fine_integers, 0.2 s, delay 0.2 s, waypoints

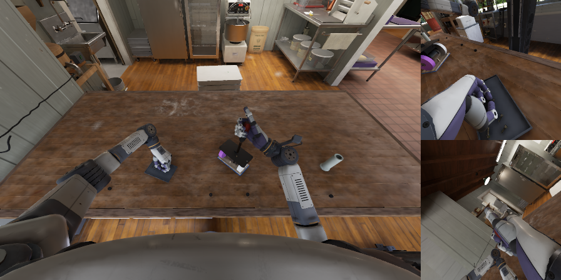R 473 -79 326, -11 97 21, 98 7 17, 0, tips 68 94 80, 21 42 76, 5 34 63, -11 31 60, -28 42 71. L 463 263 -2, -33 18 -93, 44 90 1, 0, tips 18 -37 106, 19 -57 107, 6 -43 71, -10 -40 63, -21 -39 57. Base. Head 0 52. Camera 125 0 699, 61 0 -79, 0 -100 0
47321,-7901,32553,-8949,-12002,-13556,0,6757,9428,7959,2141,4194,7632,527,3372,6253,-1128,3141,5951,-2781,4181,7064,46291,26253,-161,-6183,-26943,-1378,0,1805,-3745,10573,1869,-5677,10697,630,-4344,7127,-961,-3977,6327,-2091,-3888,5741,0,0,0,-10,9091

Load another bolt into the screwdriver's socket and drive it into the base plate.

47316,-7870,32525,-8994,-11984,-13499,0,6354,9640,7965,2155,4166,7389,527,3498,5899,-1189,3287,5724,-2790,4235,6989,46295,26251,-558,-6181,-26947,-1377,0,1829,-4039,10468,1940,-5342,10578,628,-4354,7047,-963,-4041,6283,-2096,-3900,5717,0,-47,-1,-22,9082
